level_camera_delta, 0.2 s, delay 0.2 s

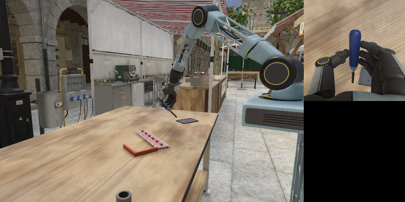R 104 290 1581, -26 90 34, 81 1 59, 25, tips 0 -25 175, 30 23 178, 0 23 177, -30 23 178. Base. Camera 1177, 0 16 99, 100 0 0

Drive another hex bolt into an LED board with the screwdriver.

R573518544497541497485t500525489i500487496m500488496r500486495 B500500500
